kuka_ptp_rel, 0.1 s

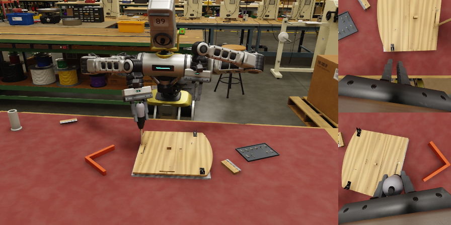R joints 102 20 -87 81 -93 77 -148, 557 -19 148, 37 21 -90, 50 -86 0, 33. L joints 111 53 -82 117 -77 99 -124, 393 190 183, 21 -4 -98, -17 -98 0, 14. Torso joints 237. Base. Camera 1515 219 628, -90 -12 -42, -13 99 0

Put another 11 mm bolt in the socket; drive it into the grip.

R: GRIP(23.5)
